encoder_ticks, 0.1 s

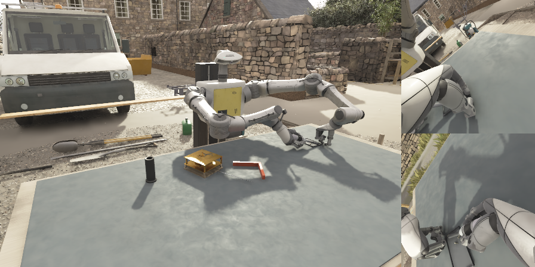R joints 75 24 -66 103 -139 63 -12, 564 215 42, 16 93 -32, 69 -34 -64, 21, tips 16 32 133, 26 69 134, 7 68 134, -11 46 61. L joints 94 54 -116 59 -53 103 7, 611 349 5, 0 0 -100, 100 -10 0, 1, tips 18 -38 122, 19 -63 124, 7 -47 80, -11 -43 71. Torso joints 505. Base. Camera 1468 -893 549, -84 43 -33, 46 89 -1
2906,2321,1293,3220,466,2770,1906,21,16,32,133,26,69,134,7,68,134,-11,46,61,3113,2660,729,2716,1449,3222,2124,1,18,-38,122,19,-63,124,7,-47,80,-11,-43,71,505,0,0,2048

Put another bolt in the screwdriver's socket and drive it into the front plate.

2912,2310,1293,3204,470,2770,1901,6,11,56,124,23,57,130,7,63,132,-11,46,61,3113,2660,729,2716,1449,3222,2124,1,18,-39,122,19,-63,124,7,-47,80,-11,-43,71,505,0,0,2048
